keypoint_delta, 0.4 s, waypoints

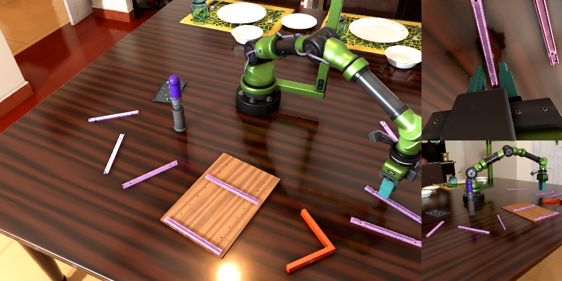R 450 776 623, 0 100 0, -74 0 -67, 26. Camera 819, -3 68 74, 100 4 0

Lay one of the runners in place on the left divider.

R508530497
